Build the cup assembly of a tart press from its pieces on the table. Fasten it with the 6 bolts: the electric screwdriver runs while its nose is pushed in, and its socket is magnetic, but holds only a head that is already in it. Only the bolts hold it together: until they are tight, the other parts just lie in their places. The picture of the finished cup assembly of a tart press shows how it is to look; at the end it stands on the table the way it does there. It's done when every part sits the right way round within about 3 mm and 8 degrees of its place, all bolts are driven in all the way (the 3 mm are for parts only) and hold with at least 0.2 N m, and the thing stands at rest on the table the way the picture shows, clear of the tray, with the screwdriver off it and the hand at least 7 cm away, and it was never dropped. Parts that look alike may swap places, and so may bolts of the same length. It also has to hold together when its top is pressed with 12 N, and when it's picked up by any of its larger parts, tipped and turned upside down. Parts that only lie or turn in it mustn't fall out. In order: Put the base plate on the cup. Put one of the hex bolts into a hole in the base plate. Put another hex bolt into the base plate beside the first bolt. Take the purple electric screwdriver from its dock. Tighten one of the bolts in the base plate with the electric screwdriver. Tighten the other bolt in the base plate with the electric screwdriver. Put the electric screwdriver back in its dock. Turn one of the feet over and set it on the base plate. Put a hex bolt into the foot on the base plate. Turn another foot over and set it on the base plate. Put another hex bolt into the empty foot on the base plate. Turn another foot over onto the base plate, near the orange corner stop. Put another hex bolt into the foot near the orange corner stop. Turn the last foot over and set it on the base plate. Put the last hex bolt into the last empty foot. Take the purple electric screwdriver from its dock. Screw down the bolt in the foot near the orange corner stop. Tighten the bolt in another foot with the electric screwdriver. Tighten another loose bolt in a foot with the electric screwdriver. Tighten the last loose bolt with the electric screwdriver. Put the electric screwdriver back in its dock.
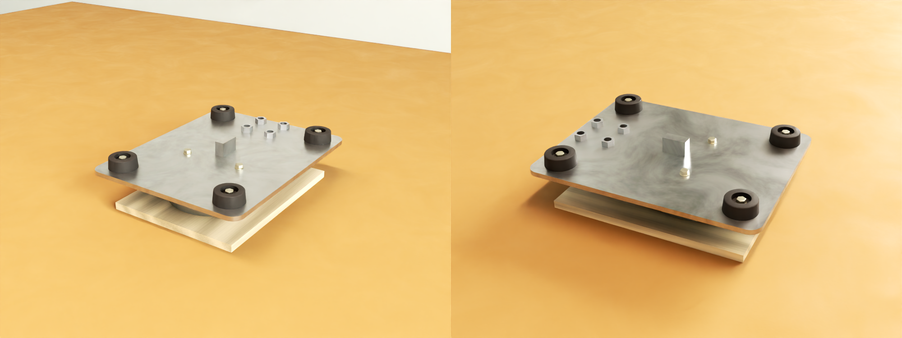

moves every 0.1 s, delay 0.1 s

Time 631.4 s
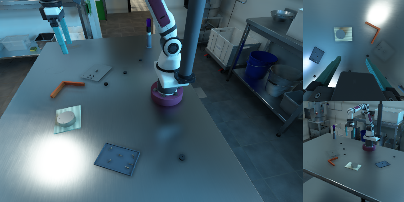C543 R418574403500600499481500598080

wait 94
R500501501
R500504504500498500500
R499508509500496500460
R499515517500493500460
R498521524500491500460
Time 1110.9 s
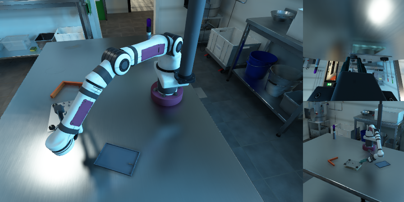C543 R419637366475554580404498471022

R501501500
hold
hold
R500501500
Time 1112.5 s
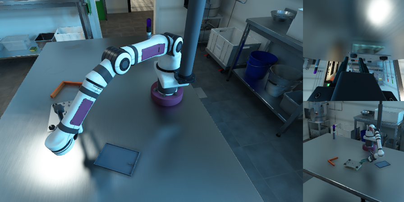C543 R420635365474555580404498471032

R501489496
R501493497
hold
R500499500
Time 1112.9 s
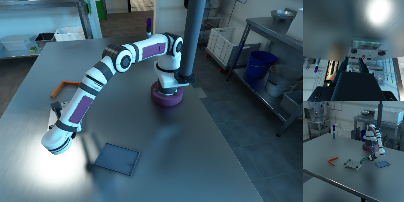C543 R420631363474555580404498471032

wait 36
R502500499
R505500497499498498500
R509500493497495496484
R514500488494493493500
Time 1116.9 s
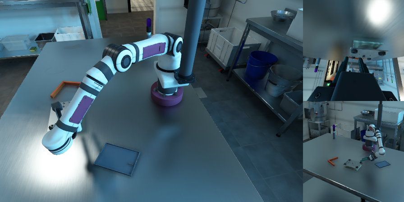C543 R421631363474555579405499470032

R520500484492491491500
R525501482490489490500
R527502481490487489500
R528502480489487488500
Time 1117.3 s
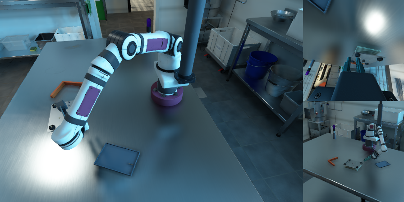C543 R428632357471566569410505457016

R528503479489487488500
R529504480489488488500
R529505480490487488500
R528505479490487487500
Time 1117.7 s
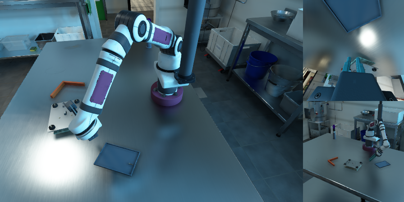C543 R440633348471580553421512439016

R527505479489487487500
R528505479489487488500
R529506478489487488500
R529508478489487488500
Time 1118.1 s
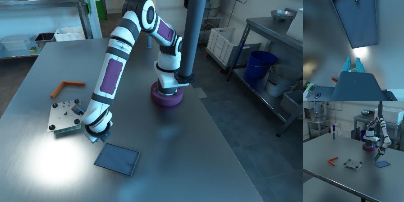C543 R452635340477591536437514424016

R529509479489487487500
R530509480490487487500
R530509480490487488500
R530509479489487488500
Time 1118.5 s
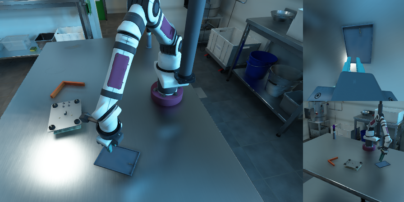C543 R465639331488597519455511412016

R528508480489488488500
R525508482490489489500
R519506487493491492500
R513505491495494494500
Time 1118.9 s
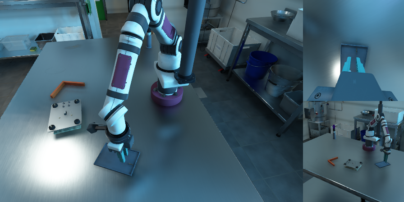C543 R477642323501600504472504404016

R508503495497496496500
hold
R501500499
hold
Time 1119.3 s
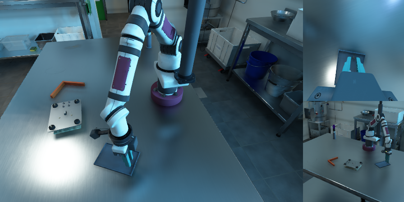C543 R481644321507600500479501402016

hold
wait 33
R499502501
R498503501
R497504501
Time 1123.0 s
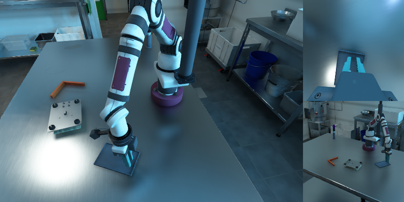C543 R481644321507600500479501402016

R497504500
R498505500
R499506500
R500505500
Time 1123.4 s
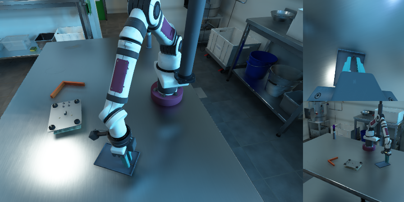C543 R480646321507600500479501402016

R500504500
R500504500
R499504500
R499503500
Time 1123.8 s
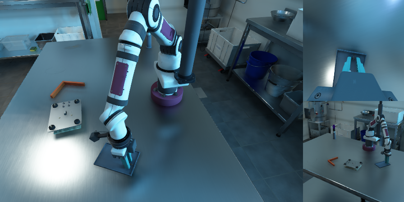C543 R479648321507600500479501402016

R500500500
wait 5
R499500500500500500484
hold
hold
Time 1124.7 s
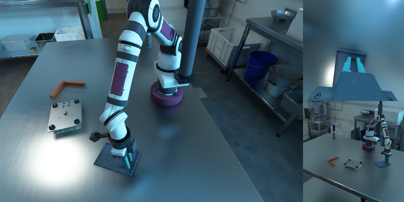C543 R479648321507600500479501402016

hold
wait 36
R501498501
R501496501
R500493500
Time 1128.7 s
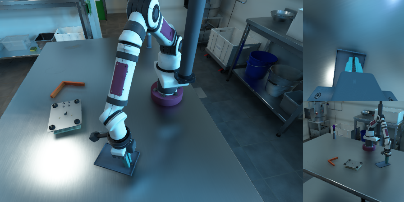C543 R479647321507600500479501402006

R498491501501501500500
R496490503502502502500
R492491507504503504500
R487493513507504506500
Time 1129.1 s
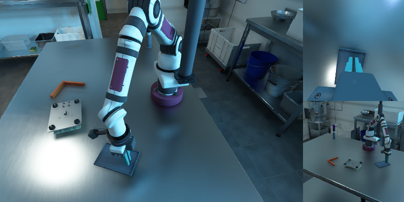C543 R479644322506600501477502403006

R481494518510506509500
R478495521513507512500
R477496522514508513500
R477497522513508514500
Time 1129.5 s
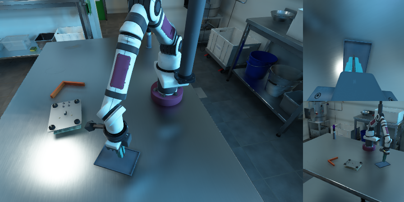C543 R472641328495599513469511406006

R477497522513508514500
R478497521513508515500
R478496520513508515500
R478496520512507515500
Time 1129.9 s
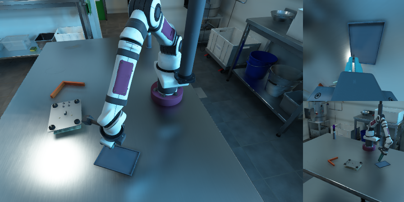C543 R462640337479593532455520413006

R478496520512507515500
R479497520512507516500
R479496519511507517500
R479495519511507517500
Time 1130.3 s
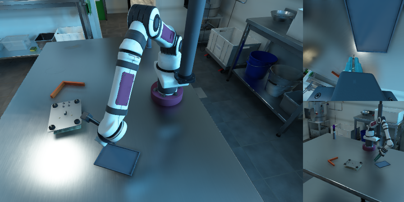C543 R453638346466580549442522422006

R480495519511507517500
R481494520510506517500
R481494520510506517500
R481495519510506517500
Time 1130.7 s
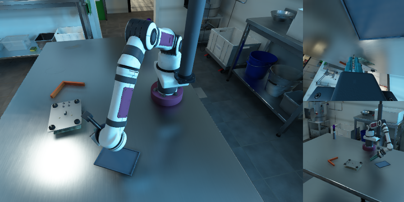C543 R444636353454563563429517431006

R480495518510506517500
R481494518509505518500
R482494517508504517500
R484495515507503515500
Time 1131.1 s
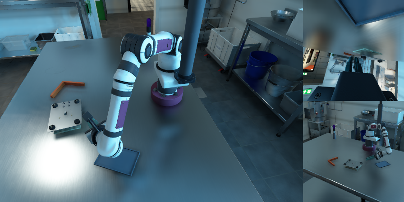C543 R436633361448542574421507440006

R487496512506503512500
R491498508504502509500
R495499504502501505500
R498500502501500502500
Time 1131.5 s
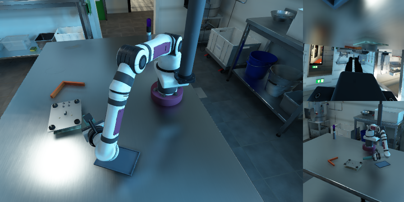C543 R430632366445526579417497444006

hold
hold
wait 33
R499500500
R496500499
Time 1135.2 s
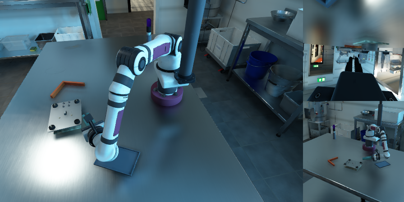C543 R430632367445525580417496444006

R490500499
R484501497
R480501497
R481502497
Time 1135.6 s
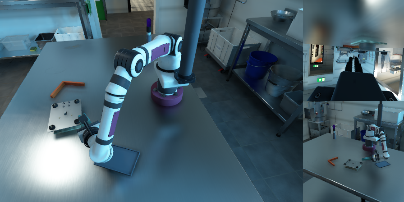C543 R425632366445525580417496444006

R484502497499499501500
R490502497
R495501498
hold
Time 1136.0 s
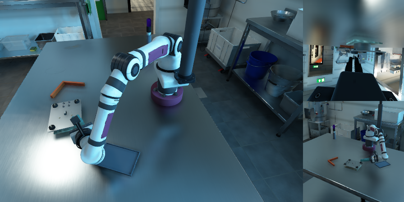C543 R420632365445525580417495444006

hold
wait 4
R500502500
R500503500
R500503500
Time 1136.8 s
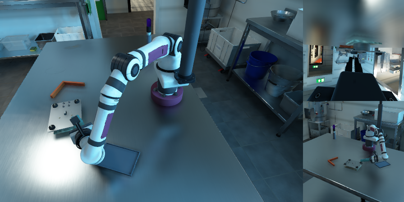C543 R419633365444525579418495444006

R500502500
R500502500
R500502500
R500502500
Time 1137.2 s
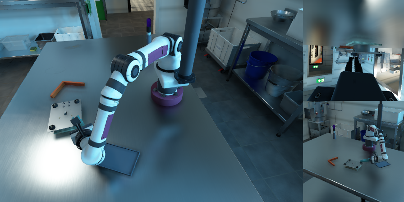C543 R419634365444525579418495444006

R500502500
R500502500
R500502501
hold
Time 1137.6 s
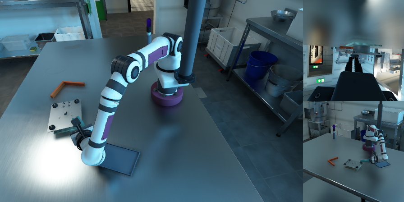C543 R419635365444525579417495444006

hold
hold
hold
hold
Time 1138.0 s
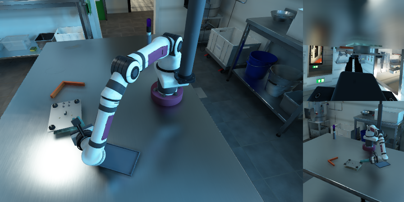C543 R419635365444525579418495444006

hold
R501500499
hold
hold
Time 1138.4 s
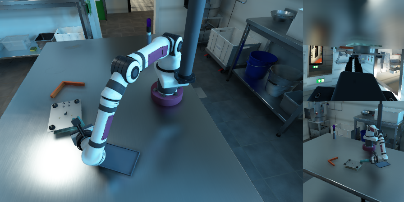C543 R419635365444525579418495444006

hold
hold
R500500500500500500515
R500500500500500500504
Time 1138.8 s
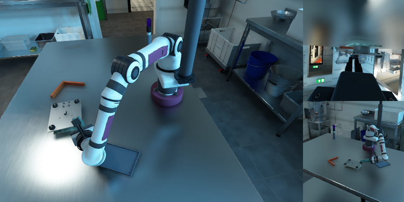C543 R420635365444525579418495444006

R500499499
R501497498
R503494496
R506490493500500500506
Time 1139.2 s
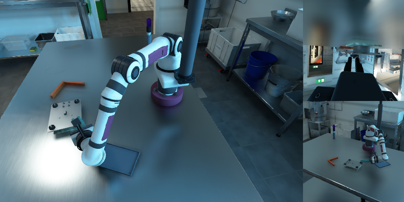C543 R420635364444525579417495444010

R507488491
R506490491
R504493493
R502496497
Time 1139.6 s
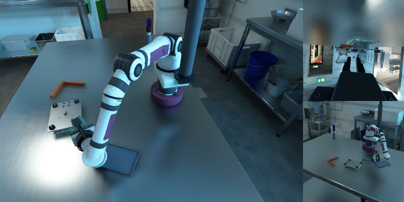C543 R422630361444525579418495444016

hold
hold
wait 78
R501500502500501500500
R502499506499502499500
